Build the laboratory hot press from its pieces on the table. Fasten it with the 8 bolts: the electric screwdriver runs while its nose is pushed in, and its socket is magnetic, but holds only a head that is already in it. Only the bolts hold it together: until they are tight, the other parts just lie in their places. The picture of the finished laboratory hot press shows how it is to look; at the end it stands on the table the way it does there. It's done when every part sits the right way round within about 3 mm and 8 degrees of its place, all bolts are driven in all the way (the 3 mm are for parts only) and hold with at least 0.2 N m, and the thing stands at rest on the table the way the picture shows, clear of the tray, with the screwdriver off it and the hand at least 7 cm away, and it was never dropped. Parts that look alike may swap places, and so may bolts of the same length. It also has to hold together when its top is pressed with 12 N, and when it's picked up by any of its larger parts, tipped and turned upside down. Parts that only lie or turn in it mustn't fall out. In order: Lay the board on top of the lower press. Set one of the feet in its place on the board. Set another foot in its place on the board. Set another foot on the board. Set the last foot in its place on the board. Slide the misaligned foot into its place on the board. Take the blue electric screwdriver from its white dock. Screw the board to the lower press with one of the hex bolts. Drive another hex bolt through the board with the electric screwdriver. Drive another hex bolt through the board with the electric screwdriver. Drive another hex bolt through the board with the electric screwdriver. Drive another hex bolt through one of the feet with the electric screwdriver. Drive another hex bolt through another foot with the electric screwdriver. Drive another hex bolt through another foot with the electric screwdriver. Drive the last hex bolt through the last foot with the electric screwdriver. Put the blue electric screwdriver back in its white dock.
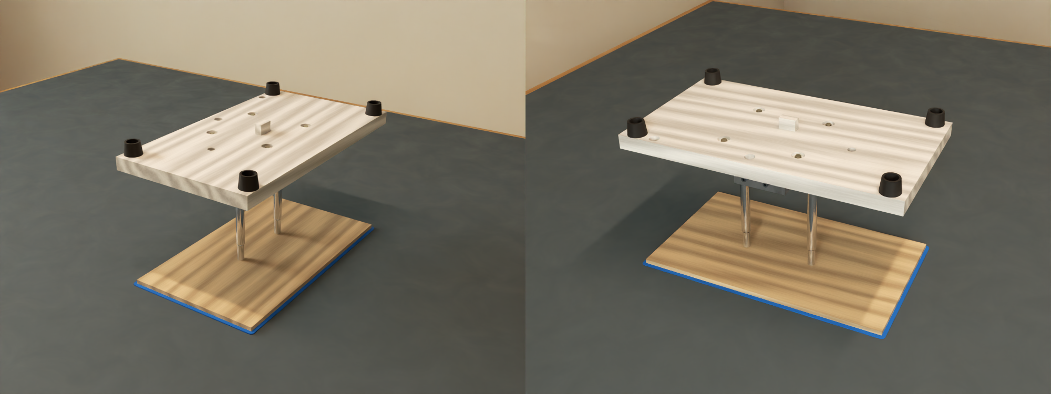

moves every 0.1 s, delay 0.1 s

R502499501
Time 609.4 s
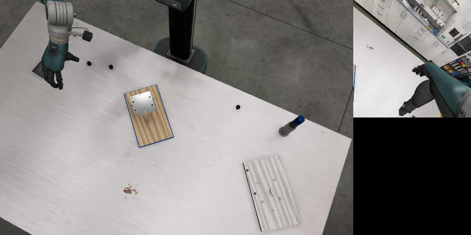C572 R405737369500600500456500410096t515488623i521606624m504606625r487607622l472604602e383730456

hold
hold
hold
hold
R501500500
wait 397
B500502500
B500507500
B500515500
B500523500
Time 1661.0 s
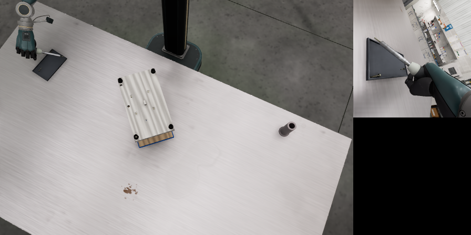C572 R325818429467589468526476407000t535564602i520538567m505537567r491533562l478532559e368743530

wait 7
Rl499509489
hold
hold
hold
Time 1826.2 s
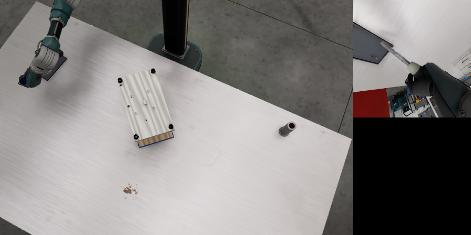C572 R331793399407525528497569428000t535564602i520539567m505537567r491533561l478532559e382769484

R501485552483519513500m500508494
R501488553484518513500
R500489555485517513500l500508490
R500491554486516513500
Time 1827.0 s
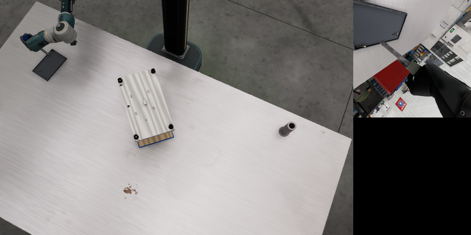C572 R333786442420513559445524420000t535564602i520539567m505537567r491533561l478532559e381773515

R502509524495507506500
R502506516497504504500
R502503508499502502500i499506490
hold
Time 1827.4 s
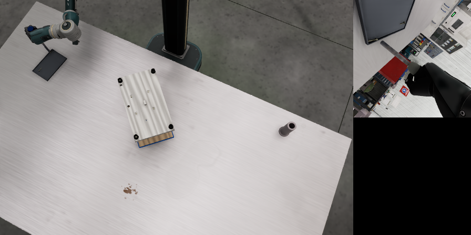C572 R334789451424510565437514424000t535564602i520539567m505537567r491533561l478532559e382773520

hold
hold
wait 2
R501499501499500500500i500505490
hold
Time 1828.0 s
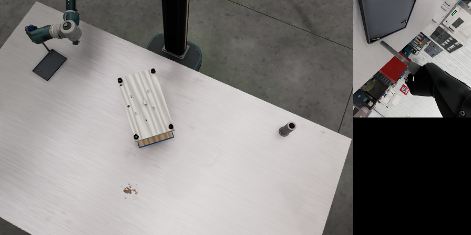C572 R334789452425510565436514424000t535564602i520539567m505537567r491533561l478532559e382773520

hold
R501498500
Ri501505490
hold
hold
hold
Rm500508493
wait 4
Ri500505490
Rl500508488
hold
Rm499508494
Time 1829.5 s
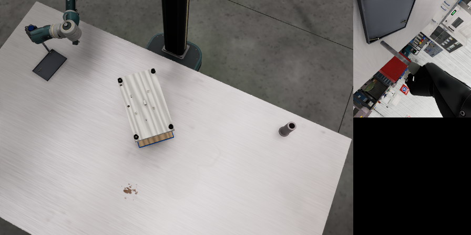C572 R334789452425510565436514424000t535564602i520538566m506537566r491533562l478532559e382773520

hold
hold
hold
Rm500508494
Ri499506490
hold
hold
hold
hold
hold
Ri500505490
Rl501508489
hold
hold
Ri501505490
hold
hold
Rm500508495
Rl500508489
hold
hold
hold
hold
Ri500506490
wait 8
Ri499506490m499508494
hold
hold
Rm500508494
hold
Ri500505490
hold
hold
hold
Ri501505490
hold
hold
hold
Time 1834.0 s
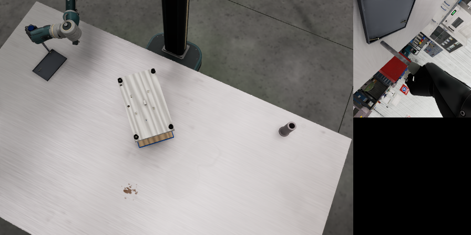C572 R334789452425510565436514424000t535564602i520539567m505537567r491533561l478532559e382773520

Rr498510497
hold
hold
hold
hold
Ri500506490
Rl500508490
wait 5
Rr499510497
hold
hold
hold
hold
Rl501508489
hold
hold
hold
Rl500508489
hold
hold
Ri500506490
hold
hold
hold
hold
R502501500
R501503500
R501504500
R501503500
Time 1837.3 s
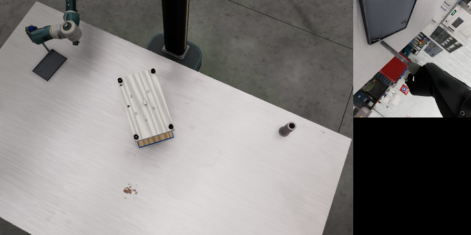C572 R334791451425510565436514424000t535564602i520539567m505537567r491533561l478532559e383774519

R502502500
R502501500
R501501500
R501501500
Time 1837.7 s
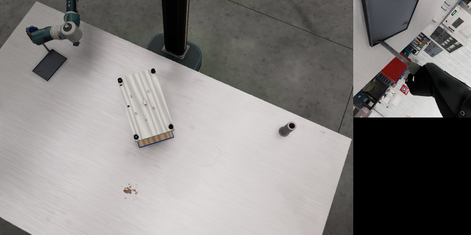C572 R334792451425510565436514424000t535564602i520539567m505537567r491533561l478532559e383774519

hold
R502500500
R501500500
R501499500
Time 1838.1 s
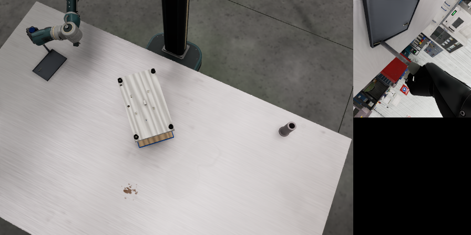C572 R334792451425510565436514424000t535564602i520539567m505537567r491533561l478532559e383774519

hold
hold
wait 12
R501499500500499500500
R501499499500497500500
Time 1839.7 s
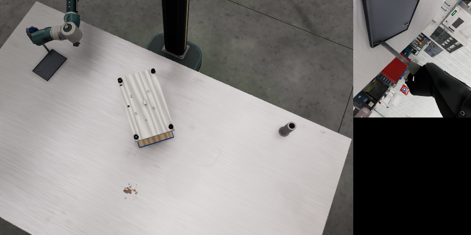C572 R334792451425510565436514424000t535564602i520539567m505537567r491533561l478532559e383774519

R501499497500494500500
R501499495499490500500
R500499494499488500500m500508494
R500499493500486500500
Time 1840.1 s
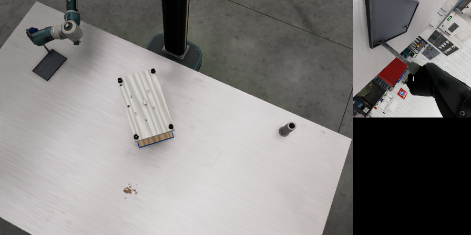C572 R333792449418511557445514418000t535564602i520539567m505537567r491533561l478532559e382772523

R500499491500484500500
R500499490500483500500
R500499490500484500500
R500499490499484500500
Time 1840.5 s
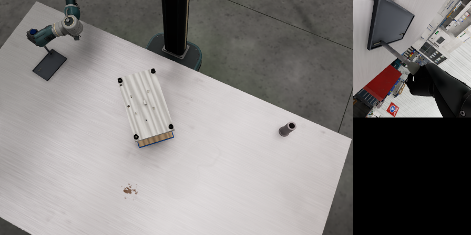C572 R332792444408510537464514408000t535564602i520539566m506537567r491533561l478532559e379765529

R500499490499484500500
R500499491500484500500
R501499491500484500500r499510496
R502499492500484500500
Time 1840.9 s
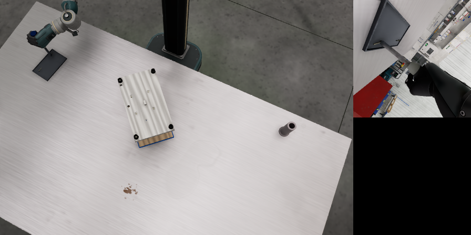C572 R332792439402510515486514402000t535564602i520539566m506537567r491533561l478532559e376758535

R502499493500486500500
R501499494500489500500r499510497
R501499495499492500500
R501499497499494500500
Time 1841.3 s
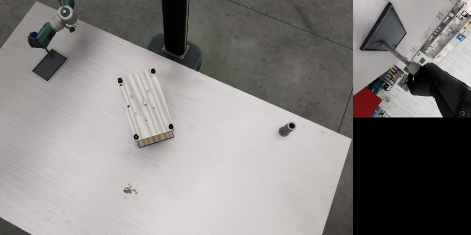C572 R332792436401510497504514401000t535564602i520539566m506537566r491533561l478532559e374752537

R501499499500496500500
R501499500
hold
R501497500
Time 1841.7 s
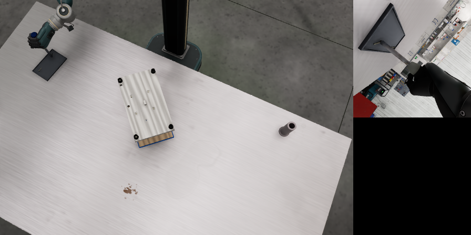C572 R332792435401511492509514401000t535564602i520539566m506537566r491533561l478532559e374750538

R501494500
R501491500
R502491500
R502493501i500505490
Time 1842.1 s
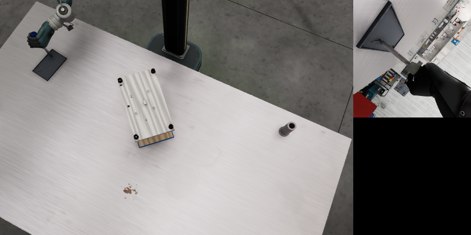C572 R332790435401510492509514401000t535564602i520539566m506537566r491533561l478532559e373749538

R501495501m500508495
Rr498510497
hold
Rl500507488
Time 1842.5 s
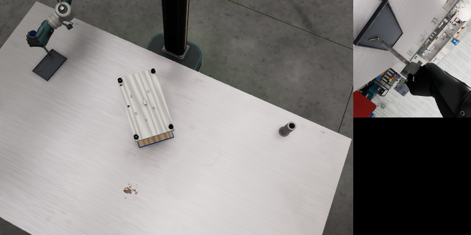C572 R332789435401510492509514401000t535564602i520539566m506537567r491533561l478532559e373748538

hold
hold
hold
Rm499508494
hold
hold
hold
hold
hold
hold
Rr499510498
Rl501508489
hold
hold
hold
hold
Rl500507489
Rm500508494
hold
hold
hold
hold
Rr499510497
Rm500508495l501508489
hold
Rr498510497
hold
hold
hold
hold
Rl499510489
hold
hold
hold
hold
Rr499510496
hold
hold
hold
Rm499508494
hold
hold
Rm500508494
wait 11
Rl500510488
Rr499510497
hold
hold
hold
hold
Rr498510497
hold
hold
hold
hold
hold
hold
hold
hold
Rl499509488
hold
Rr499510497
hold
hold
hold
Rl500509488
hold
hold
hold
hold
hold
Rl501509488
hold
hold
hold
Rl501508489
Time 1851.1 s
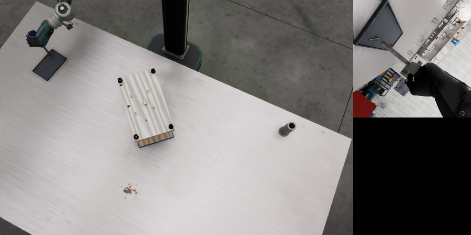C572 R332789435401510492509514401000t535564602i520539567m505537566r491534562l478532559e373748538

hold
hold
hold
Rl500508489
hold
hold
Rr499510498
hold
hold
Ri501506491
Rr498510497
hold
hold
hold
hold
Ri500506490
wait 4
R500496501501501499500m500508495
R498491501502502499500
R492488503506503499500
R485489507511506499500
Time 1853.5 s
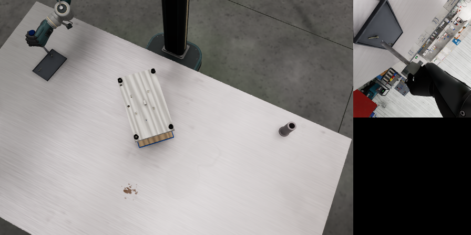C572 R331787435401511494507516402000t535564602i520539566m506537567r490533562l478532559e372746538

R478493510518509497500
R473500512525511494500r499510496
R472509511531510490500
R478518508534506485500
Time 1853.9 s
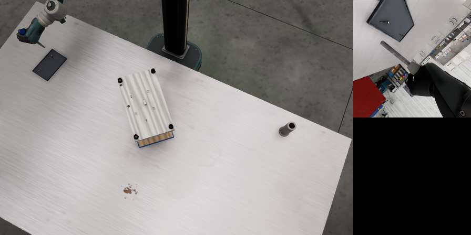C572 R320786440402515511496544410000t535564602i520539566m506537567r491533562l478532559e369744533

R489525501534500479500m500508494
R500531493531493475500l500508490
R509533485526488473500i500506490
R517533478520483472500
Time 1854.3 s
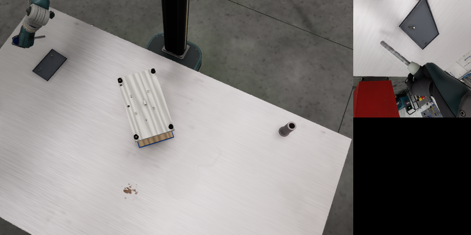C572 R316799440409536521517578440000t535565602i520539566m506537566r491533561l478532559e368750519

R522528471514480472500
R524522466509477474500
R524516463504476476500
R525512461499476477500
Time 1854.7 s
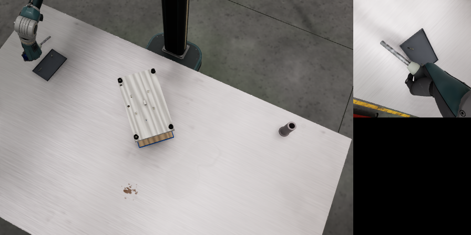C572 R325811427424565505560573467000t535565602i520539566m506537566r491533561l478532559e370755504

R525507461495477479500
R525503462493478482500r499510497
R523502465492481486500m499508494
R519502470492484489500
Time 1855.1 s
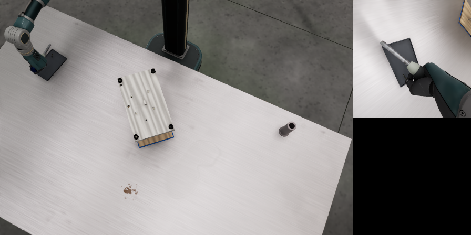C572 R336815409448583479585550487000t535565602i520539566m506537566r491533561l478532559e373758491

R515503477492488492500l500508489
R511502483494491494500
R508502490496494496500
R504499495r498510497
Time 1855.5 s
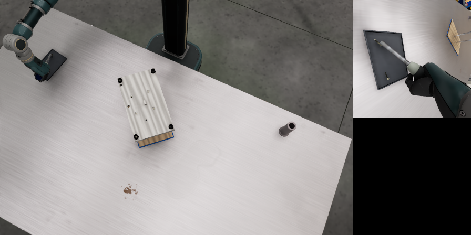C572 R342817399462585463592540497000t535565602i520539566m505537566r491533561l478532559e375759485

hold
Ri499505490
R502499501
hold
hold
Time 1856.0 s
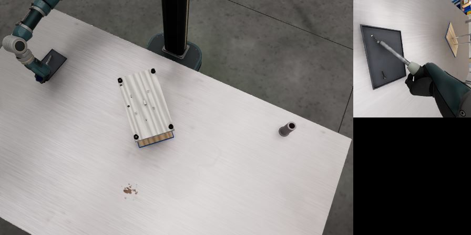C572 R342817398463585461592539498000t535565602i520539566m505537566r490533561l478532559e375760485

Ri500505490
hold
hold
hold
Rm500508495
hold
hold
Ri501505490
hold
hold
hold
Rr499510498
Rm500508494
hold
hold
Ri500505490
Rr499510497
hold
hold
Rl500508488
Rl501507489
hold
hold
hold
hold
Rl500507489
hold
Ri499505490
hold
hold
hold
Rr498509497
hold
Ri500505490
hold
Rm499508495l501507489
hold
hold
hold
hold
hold
Ri501505490r499510496
hold
hold
hold
hold
Rm500508494
Rr499510497
hold
Ri500505490
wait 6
Rr498510498
Rm500508495
hold
Ri499506490
hold
hold
hold
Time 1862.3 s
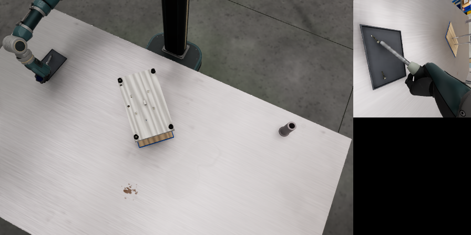C572 R342817398463585462592539498000t535565602i520539566m505537566r491534562l478532559e375760485

hold
Rl501508489
Ri500505490
Rr499510497
Rl500510489
hold
hold
Ri501505490
hold
hold
hold
hold
Rl499509489
Rm499508494
hold
hold
hold
Ri500505490
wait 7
Rm500508495
hold
R501500501i499506490r498509496
R501503500501500501500l500510488
R502505500
R502505500
R501504501
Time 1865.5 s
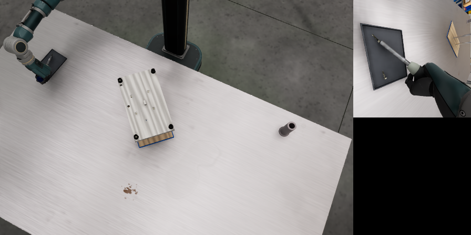C572 R342819398462585462592540498000t535565602i520539566m505537566r490533561l478532559e376760484

R501502502r499510497
R501500504i500505490
R501499505
R501499504
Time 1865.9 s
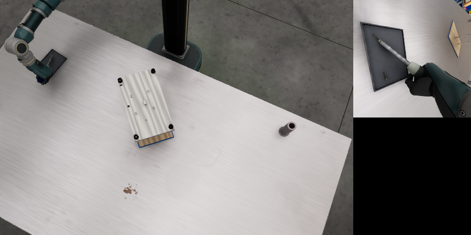C572 R342821399462585462592540498000t535565602i520539566m505537566r490533561l478532559e376760485

R502499504i501505490
R502499504
R501499505m500508494
R501499506500499500500
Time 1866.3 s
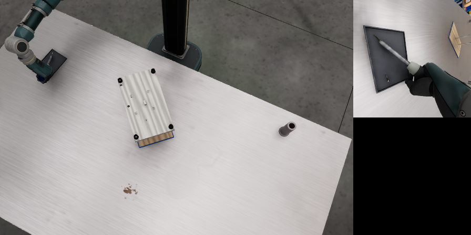C572 R342821400462585463592540498000t535565602i520539566m505537566r491533561l478532559e375761486

R501499507
R501498507r499510498
R502498507
R502498506499499500500
